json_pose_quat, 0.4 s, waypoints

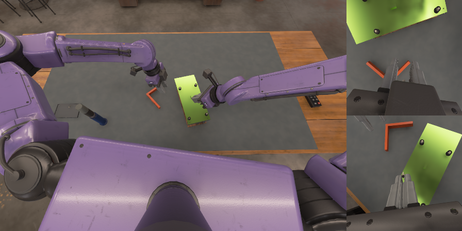R 403 -56 207, 26 49 -83, 85 -52 -4, 4. L 445 105 199, 0 -28 -96, -99 12 -3, 27. Base. Camera 105 8 728, 36 5 -93, 14 -99 0
{"right": {"position": [0.403, -0.056, 0.207], "rotation": [0.159, -0.839, -0.461, -0.242], "gripper": 0.004}, "left": {"position": [0.445, 0.105, 0.199], "rotation": [0.093, 0.655, -0.743, 0.103], "gripper": 0.027}, "base": [0.000, 0.000, 0.000]}

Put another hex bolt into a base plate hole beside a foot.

{"right": {"position": [0.366, -0.137, 0.153], "rotation": [0.047, -0.942, -0.323, -0.074], "gripper": 0.000}, "left": {"position": [0.432, 0.220, 0.194], "rotation": [0.083, 0.752, -0.640, 0.130]}}
